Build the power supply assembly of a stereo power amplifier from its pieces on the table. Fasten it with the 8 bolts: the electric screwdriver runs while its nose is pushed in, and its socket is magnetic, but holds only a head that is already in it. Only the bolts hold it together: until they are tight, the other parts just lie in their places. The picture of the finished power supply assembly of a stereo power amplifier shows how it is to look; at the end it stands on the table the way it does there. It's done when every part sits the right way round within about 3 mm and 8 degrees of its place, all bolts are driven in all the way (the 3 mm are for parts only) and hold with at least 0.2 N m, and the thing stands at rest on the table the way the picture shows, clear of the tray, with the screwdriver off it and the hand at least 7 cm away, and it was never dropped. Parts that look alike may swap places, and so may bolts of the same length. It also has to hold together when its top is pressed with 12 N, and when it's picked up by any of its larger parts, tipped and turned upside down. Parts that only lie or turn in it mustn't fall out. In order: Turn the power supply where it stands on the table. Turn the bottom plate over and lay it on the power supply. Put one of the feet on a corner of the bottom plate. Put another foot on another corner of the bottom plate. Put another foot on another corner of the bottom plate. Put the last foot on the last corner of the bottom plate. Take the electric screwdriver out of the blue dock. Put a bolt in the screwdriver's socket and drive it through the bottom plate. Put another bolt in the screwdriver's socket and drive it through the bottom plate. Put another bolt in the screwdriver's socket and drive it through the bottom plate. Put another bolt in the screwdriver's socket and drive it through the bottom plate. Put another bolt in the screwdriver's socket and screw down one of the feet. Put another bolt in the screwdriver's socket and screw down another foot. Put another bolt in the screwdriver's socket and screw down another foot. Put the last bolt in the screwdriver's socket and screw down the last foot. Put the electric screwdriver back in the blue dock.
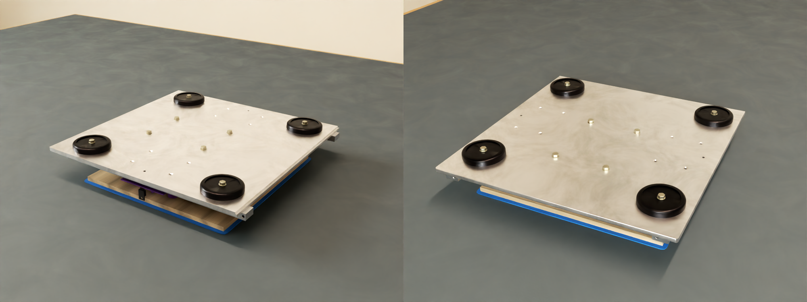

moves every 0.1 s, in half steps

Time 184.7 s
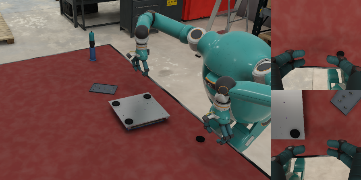C531 R509693614501600500452500588047t500468629i512532630m488532631e523641687 L581693482500600500452500588047t500532629i512469630m488469630e651636455

hold
hold
hold
hold
hold
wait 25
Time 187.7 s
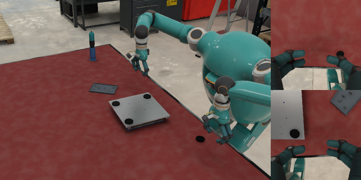C531 R510693614501600500452500588047t500468629i512532630m488532631e523641687 L581693482500600500452500588047t500532629i512469630m488469630e650636455

R500496500 L500502508
R500490503 L498504524
R497484511 L496510545
R492482524 L493520566
R489490543 L493532578
